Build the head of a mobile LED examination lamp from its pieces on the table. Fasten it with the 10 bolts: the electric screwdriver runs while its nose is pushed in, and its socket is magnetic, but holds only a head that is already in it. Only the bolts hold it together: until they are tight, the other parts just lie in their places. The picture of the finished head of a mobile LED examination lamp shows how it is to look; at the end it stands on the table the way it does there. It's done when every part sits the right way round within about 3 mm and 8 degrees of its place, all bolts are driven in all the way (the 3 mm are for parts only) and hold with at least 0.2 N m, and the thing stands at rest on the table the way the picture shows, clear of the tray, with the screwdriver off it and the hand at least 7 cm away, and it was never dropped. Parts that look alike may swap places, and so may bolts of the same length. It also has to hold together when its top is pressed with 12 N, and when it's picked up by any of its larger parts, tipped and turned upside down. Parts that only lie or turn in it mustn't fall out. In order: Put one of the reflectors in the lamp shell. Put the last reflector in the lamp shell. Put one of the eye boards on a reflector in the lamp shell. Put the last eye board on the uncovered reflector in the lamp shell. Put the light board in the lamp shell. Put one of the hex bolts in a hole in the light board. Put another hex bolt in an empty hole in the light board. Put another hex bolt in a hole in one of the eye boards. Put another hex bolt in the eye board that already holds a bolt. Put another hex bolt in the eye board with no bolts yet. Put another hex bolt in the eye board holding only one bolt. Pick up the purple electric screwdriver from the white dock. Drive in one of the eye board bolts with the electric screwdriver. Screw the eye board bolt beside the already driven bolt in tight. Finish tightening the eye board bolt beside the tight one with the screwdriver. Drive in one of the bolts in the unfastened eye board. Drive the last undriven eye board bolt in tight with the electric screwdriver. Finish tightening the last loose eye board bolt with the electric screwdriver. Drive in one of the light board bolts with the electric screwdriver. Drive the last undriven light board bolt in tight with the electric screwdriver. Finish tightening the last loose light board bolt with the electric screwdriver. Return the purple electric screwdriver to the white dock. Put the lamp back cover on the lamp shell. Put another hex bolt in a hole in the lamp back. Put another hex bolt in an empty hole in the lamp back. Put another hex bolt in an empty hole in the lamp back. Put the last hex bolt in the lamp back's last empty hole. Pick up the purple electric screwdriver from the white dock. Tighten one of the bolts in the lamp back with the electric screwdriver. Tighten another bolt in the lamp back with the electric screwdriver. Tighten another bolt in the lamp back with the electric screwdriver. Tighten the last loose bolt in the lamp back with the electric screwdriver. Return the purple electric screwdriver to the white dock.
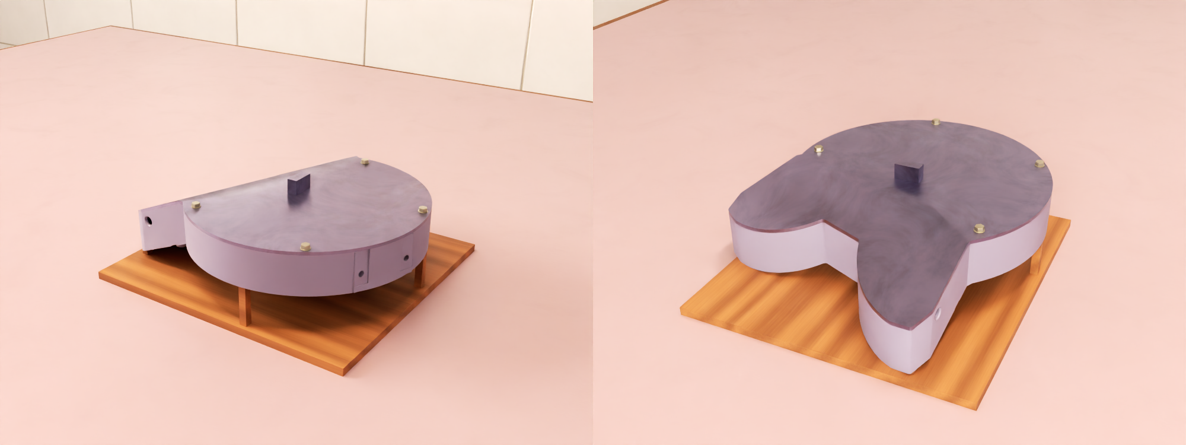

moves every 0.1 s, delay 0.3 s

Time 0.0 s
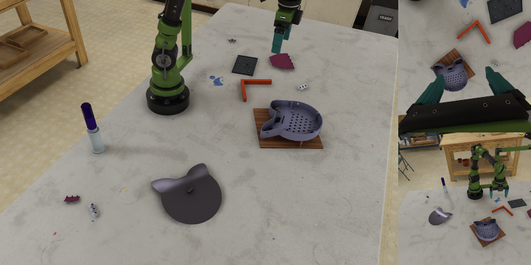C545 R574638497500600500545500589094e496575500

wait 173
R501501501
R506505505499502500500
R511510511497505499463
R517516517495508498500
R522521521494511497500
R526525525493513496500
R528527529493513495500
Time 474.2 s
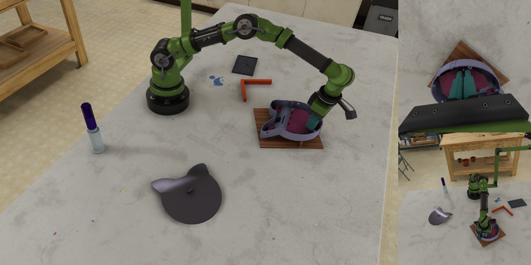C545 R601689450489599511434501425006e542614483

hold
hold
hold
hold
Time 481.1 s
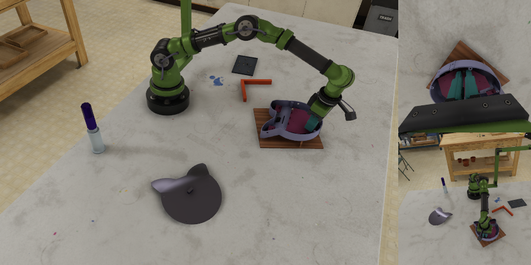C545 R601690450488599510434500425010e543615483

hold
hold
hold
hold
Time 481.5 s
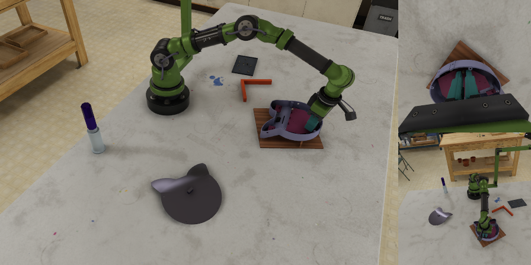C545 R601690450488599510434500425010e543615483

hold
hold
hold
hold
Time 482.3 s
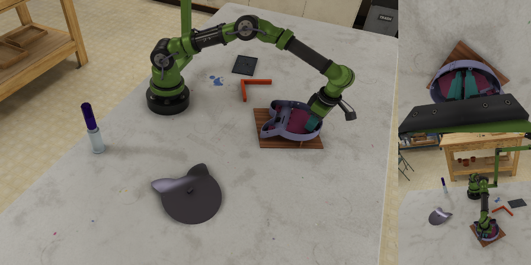C545 R601690450488599510434500425010e543615483

hold
hold
hold
hold
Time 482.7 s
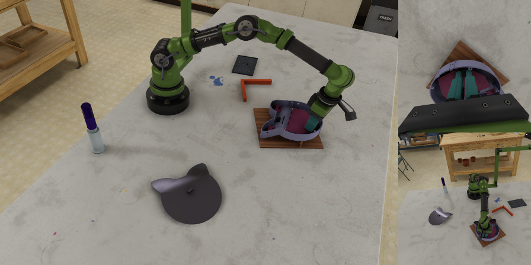C545 R601690450488599510434500425010e543615483

hold
hold
hold
hold
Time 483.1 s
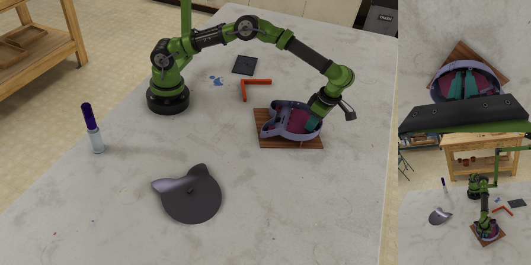C545 R601690450488599510434500425010e543615483

hold
hold
hold
hold
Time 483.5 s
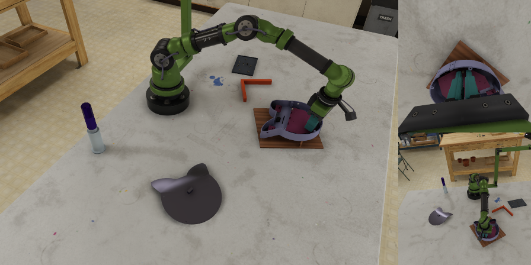C545 R601690450488599510434500425010e543615483

hold
hold
hold
hold
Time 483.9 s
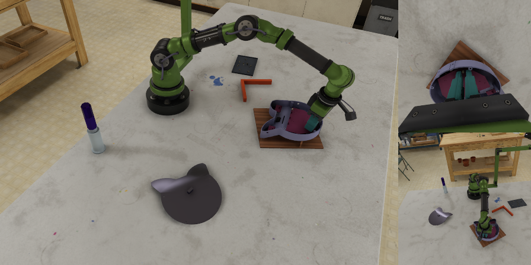C545 R601690450488599510434500425010e543615483

hold
hold
hold
hold
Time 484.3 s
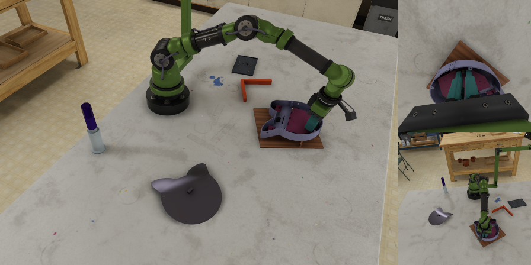C545 R601690450488599510434500425010e543615483

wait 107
R500499500
R500491500
R500481500
R499472503500499499500
R498466507500497499503
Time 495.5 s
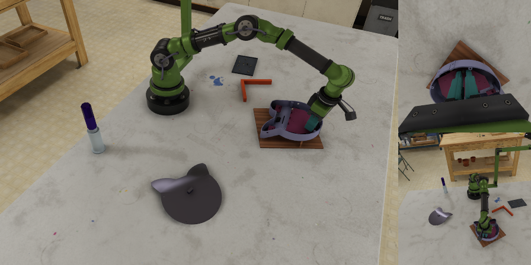C545 R601690450488599510434500425010e543615483

R496461514500494498500
R493460521499492496500
R490461528499490495500
R489463532500488495500
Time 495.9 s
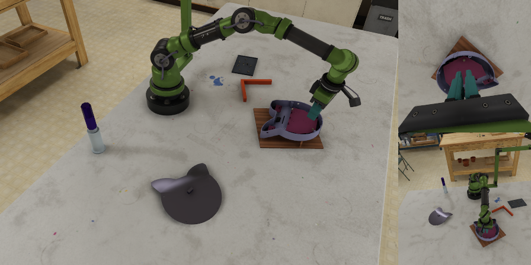C545 R600676453489599510436501423010e540610485

R490468536500486494500
R492474541500485493500
R493480544500484493500
R494485546500484493500
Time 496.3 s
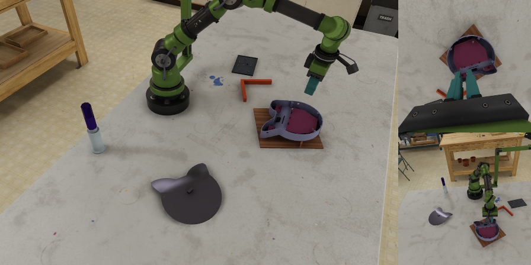C545 R596660465496600508450505414013e530595493

R496491547500484493500
R497495548500484493500
R498498550501484493500
R498500551501484493500
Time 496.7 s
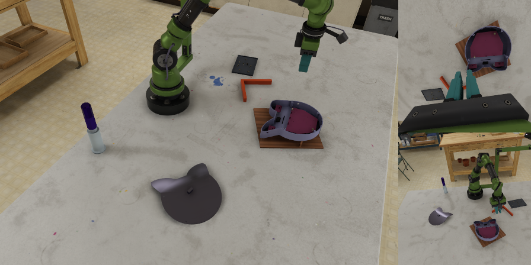C545 R593651485506600507473508404013e517584502

R496500550501484493500
R493499549501484493500
R491499548501484492500
R490499547501484492500
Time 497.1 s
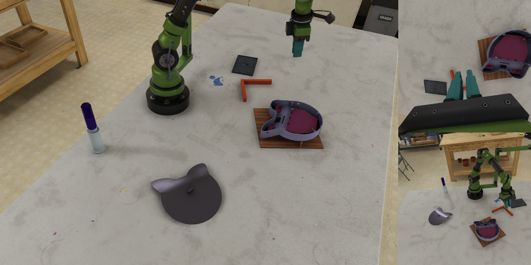C545 R592651507514598510499510401013e509580506

R489500546502484493500
R488501545502484493500
R486501543502484492500
R485502541502484492500
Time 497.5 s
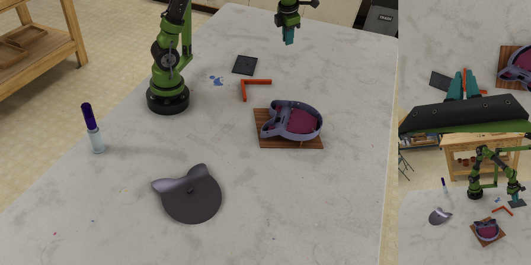C545 R588650528523596516524510404013e501577509

R482506539502484493500
R479510537503484493500
R475516533503485493500
R472523530503485493500
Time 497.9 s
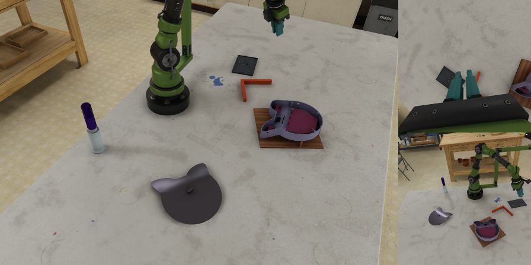C545 R582652547529593525548508413013e496575510

R472529525503486493500
R474534521503487494500
R475537518502488495500
R476539516502490495500
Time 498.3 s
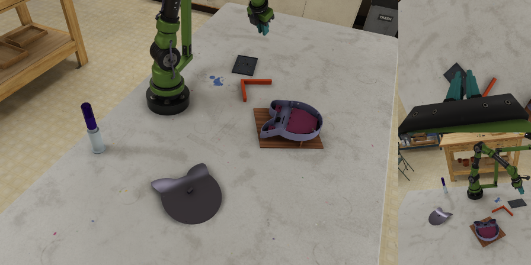C545 R571660561532588535568505427013e492574509

R480539513502492496500
R485539509502494497500
R490535505
R494529502500498499500
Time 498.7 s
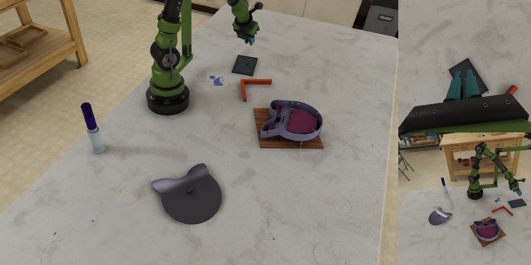C545 R560677569532584544580501439013e494575511

R497522503e534516485
R499516503
R500508502501500500500
R500502500
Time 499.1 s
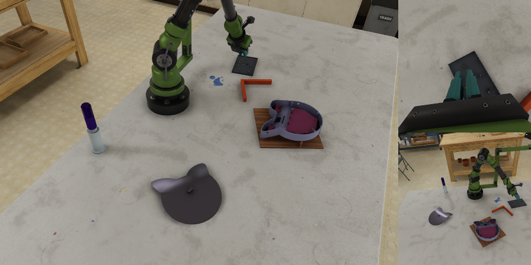C545 R557691571532583546582499443013e511581506

hold
hold
hold
hold
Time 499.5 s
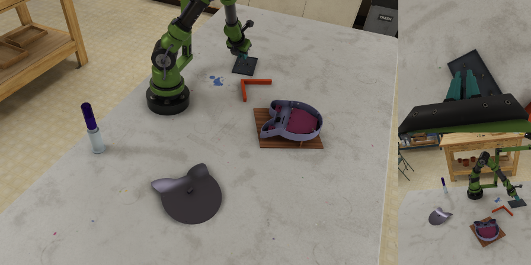C545 R557694572532583546583500444013e518585503

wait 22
R501501502501500499500
R506502508504500497500
R511503514507500496500e527521484
R512505516508500495500
R510508514506500496500
R507510509503500498500
R503510506501500499500
